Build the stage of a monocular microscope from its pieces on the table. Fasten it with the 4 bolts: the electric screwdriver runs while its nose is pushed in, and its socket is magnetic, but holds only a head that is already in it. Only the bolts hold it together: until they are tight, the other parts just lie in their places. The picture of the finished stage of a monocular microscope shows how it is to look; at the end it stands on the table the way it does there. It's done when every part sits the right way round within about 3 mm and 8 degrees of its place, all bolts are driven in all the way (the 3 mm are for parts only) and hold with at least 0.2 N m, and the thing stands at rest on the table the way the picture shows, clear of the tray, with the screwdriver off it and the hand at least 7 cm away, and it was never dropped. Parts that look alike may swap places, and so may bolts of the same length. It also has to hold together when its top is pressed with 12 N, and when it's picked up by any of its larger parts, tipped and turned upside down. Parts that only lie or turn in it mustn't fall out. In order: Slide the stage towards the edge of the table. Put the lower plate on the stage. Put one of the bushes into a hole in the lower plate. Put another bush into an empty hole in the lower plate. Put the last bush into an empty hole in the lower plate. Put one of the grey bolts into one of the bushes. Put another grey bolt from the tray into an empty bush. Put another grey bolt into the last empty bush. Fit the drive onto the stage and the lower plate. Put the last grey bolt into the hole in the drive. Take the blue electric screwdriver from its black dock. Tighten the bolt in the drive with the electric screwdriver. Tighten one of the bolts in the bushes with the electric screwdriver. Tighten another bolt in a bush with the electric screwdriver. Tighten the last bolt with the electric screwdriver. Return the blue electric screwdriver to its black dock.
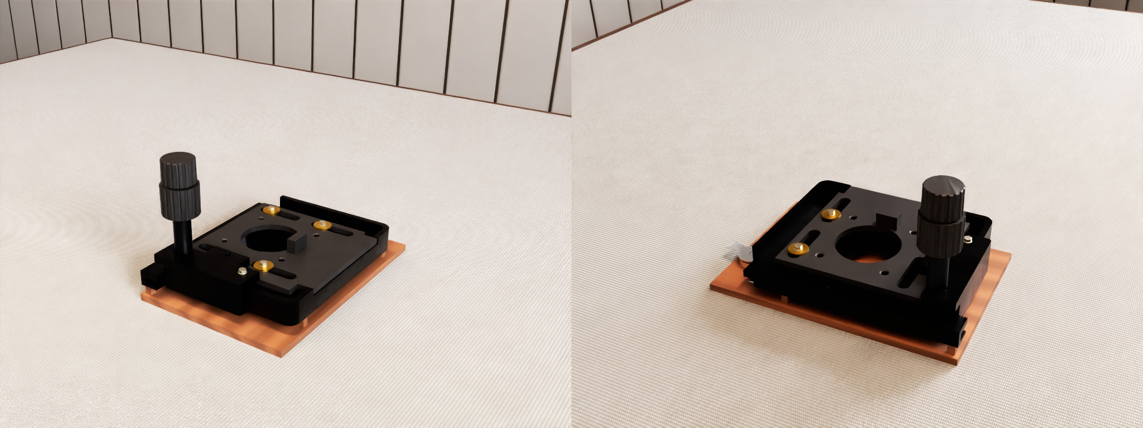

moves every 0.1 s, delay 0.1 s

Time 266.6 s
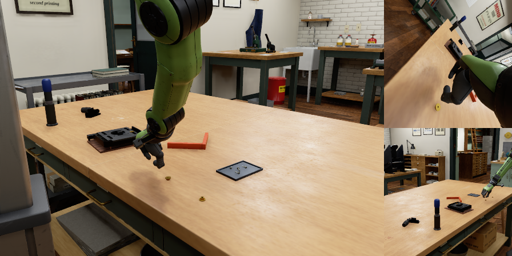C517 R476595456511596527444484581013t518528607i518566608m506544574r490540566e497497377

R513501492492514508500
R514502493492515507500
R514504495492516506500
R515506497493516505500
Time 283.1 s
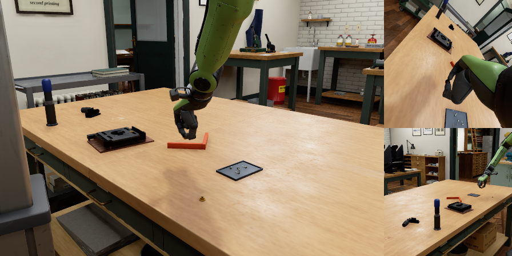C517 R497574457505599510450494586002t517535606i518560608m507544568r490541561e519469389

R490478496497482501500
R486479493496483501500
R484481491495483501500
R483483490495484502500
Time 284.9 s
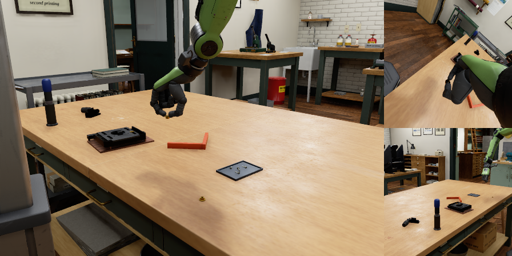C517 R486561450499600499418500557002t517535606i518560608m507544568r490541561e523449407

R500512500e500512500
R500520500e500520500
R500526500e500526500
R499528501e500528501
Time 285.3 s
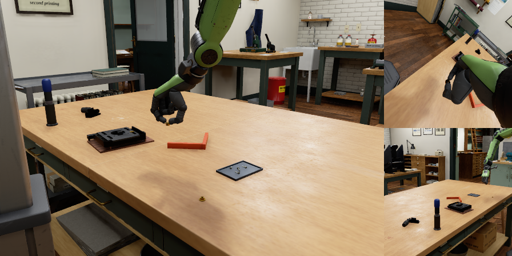C517 R486568450499600500418500558002t517535606i518560608m507544568r490541561e523457407

R499528501e500528502
R499525501e500525503
R499519501e499518505
hold
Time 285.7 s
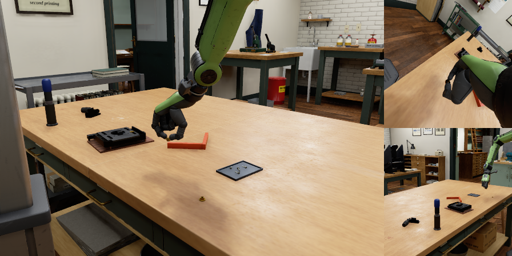C517 R486578450499600500418500558002t517535606i518560608m507544568r490541561e523466407

hold
hold
hold
hold
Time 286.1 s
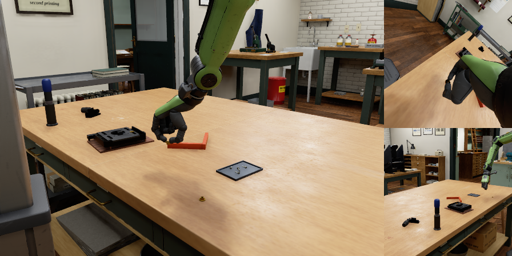C517 R486578450499600499418500557002t517535606i518560608m507544568r490541561e523467407

hold
hold
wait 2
R500501500
R500506500e500506500
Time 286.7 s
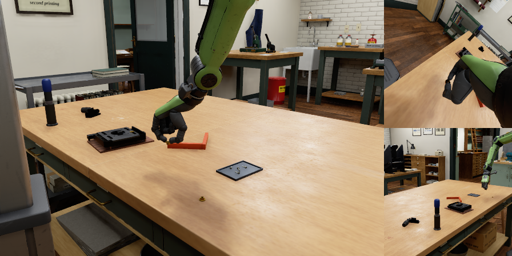C517 R486578450499600499418500557002t517535606i518560608m507544568r490541561e523467407

R500514500e500514500
R500522500e500522500
R500527500e500527500
R499529501e500529501
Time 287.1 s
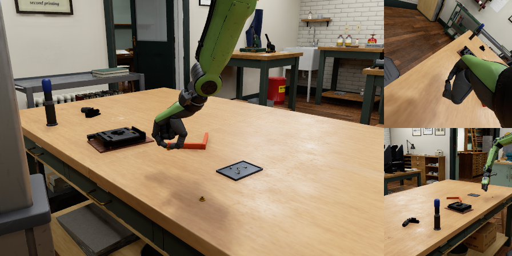C517 R486587450499600500418500558002t517535606i518560608m507544568r490541561e523475406

R499528501e500528503
R499524501e499523505
R499516501e499515505
R499507501
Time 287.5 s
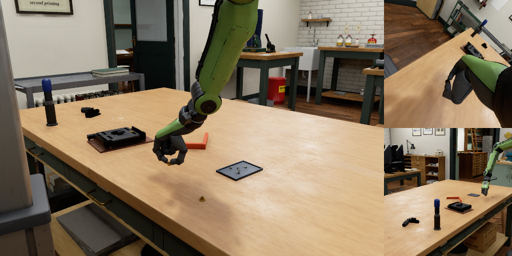C517 R486595450499600500418500558002t517535606i518560608m507544568r490541561e523484407

hold
hold
hold
hold
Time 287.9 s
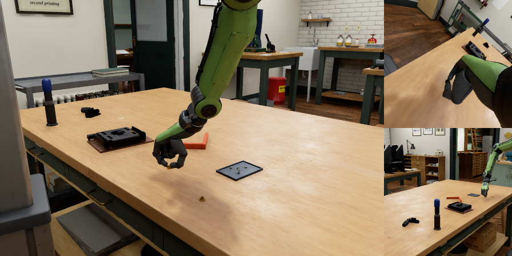C517 R486596450499600499418500557002t517535606i518560608m507544568r490541561e523484407

hold
hold
hold
hold
R499500501 B500500505
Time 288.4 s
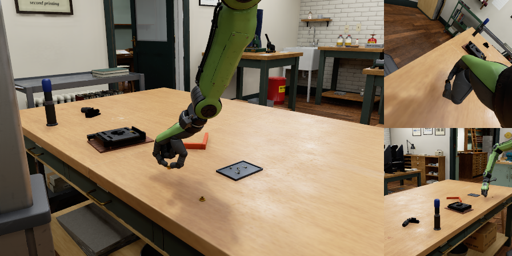C517 R486596450499600499418500557002t517535606i518560608m507544568r490541561e523484407

R495498503500499500500 B500500518
R487494507501497500500 B500500536
R480490510501494499500 B500500551
R478488511501494499500 B500500562
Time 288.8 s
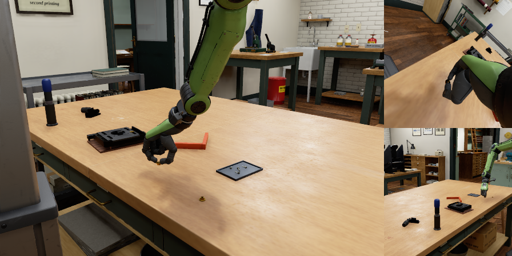C517 R472594458499600501411499546002t517535606i518560608m507544568r490541561e516483420

R481490508500495499500 B500500567
R486493504500496500500 B500500567
B500500561
R503501498500501501500 B500500549
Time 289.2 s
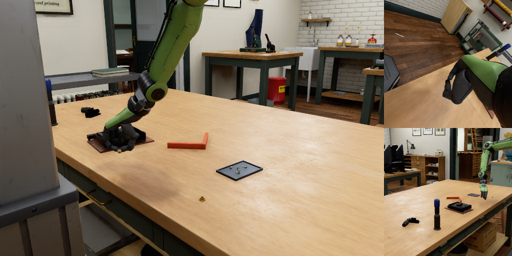C517 R444591469500600501403500523002t517535606i518560608m507544568r490541561e498480443

R512506497500503501500 B500500534
R519509497500505500500 B500500516
R523511497499506500500
R522510496499506500500
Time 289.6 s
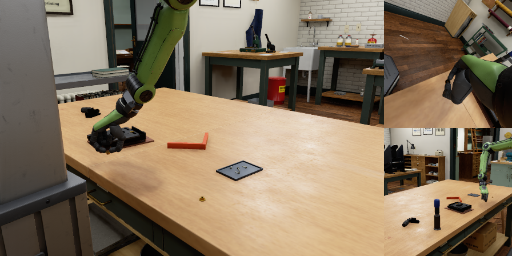C517 R443594469499600500403499522002t517535606i518560608m507544568r490541561e495483444

R516508497
R508504499500502500500
hold
hold
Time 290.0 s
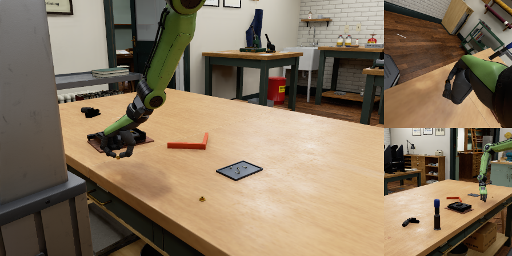C517 R447596469499600500404499526002t517535606i518560608m507544568r490541561e497485440

hold
R500499499
hold
hold
Rt501501499
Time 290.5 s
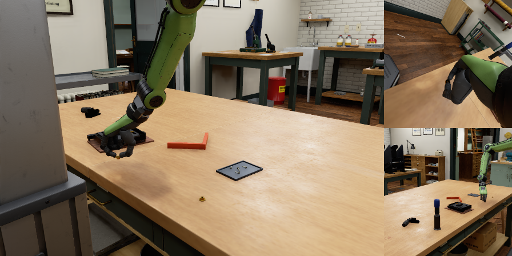C517 R447596469499600500404499527002t517535606i518560608m507544568r490541561e497484440

hold
hold
hold
hold
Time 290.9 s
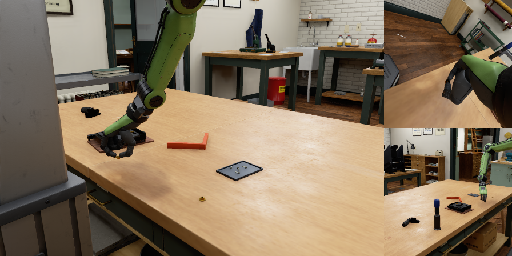C517 R447596469499600500404499527002t518535606i518560608m507544568r490541561e497484440

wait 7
Rt499502500
hold
hold
hold
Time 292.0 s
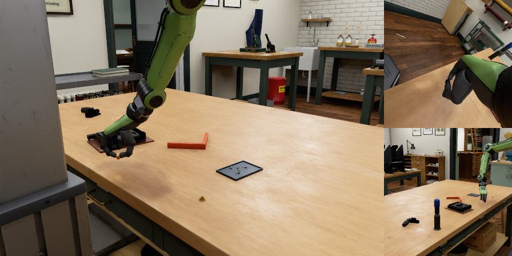C517 R447596469499600500404499526002t517535606i518560608m507544568r490541561e497484440

hold
hold
hold
Rt501502499
hold
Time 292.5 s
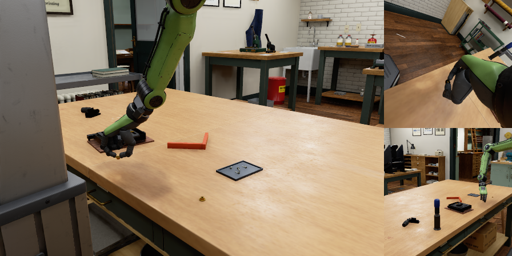C517 R447596469499600500404499526002t518535606i518560608m507544568r490541561e497484440

hold
hold
hold
R499500501
R496500504500503500500
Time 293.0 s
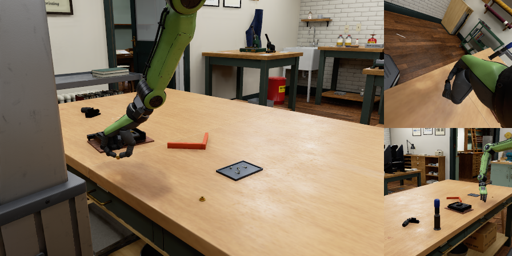C517 R447596469499600500404499527002t518535606i518560608m507544568r490541561e497484440

R492499507501507499500
R486498512502512499500
R482496516502517499500
R480495518501518500500t500502499
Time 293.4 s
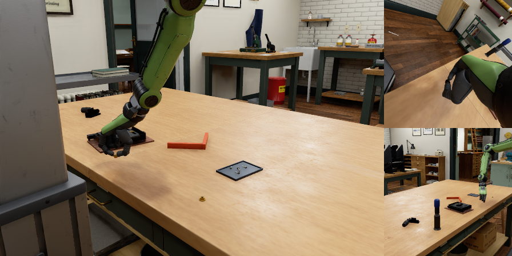C517 R443595473500600501408500539002t518535606i518560608m507544568r490541561e497486440

R480492520501518502500
R480490523501518504500
R482488525501518505500
R487489529502518505500
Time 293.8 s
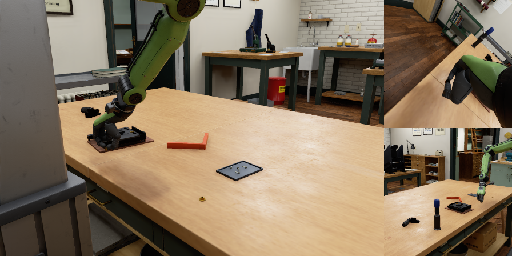C517 R435592482497600502422497562002t518535606i518560608m507544568r490541561e496489441

R492490533503518505500
R497493532504518504500
R500495529505517502500
R501496525505518501500
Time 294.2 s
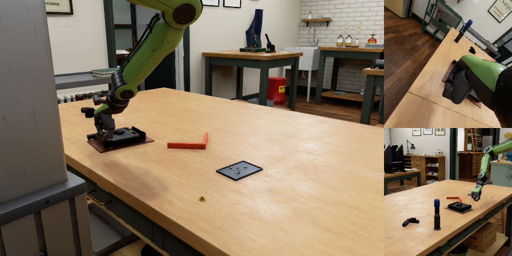C517 R432588495493599508441489580002t518535606i518560608m507544568r490541561e494493440

R502497523505518501500
R502498520504518501500
R502498518504518501500
R502498516503518500500
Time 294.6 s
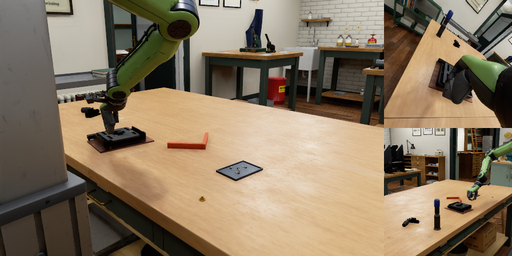C517 R434586505494599516464483592002t518535606i518560608m507544568r490541561e493501437

R502498514503519500500
R501498512502519501500
R500498510501518501500
R500499508500518501500
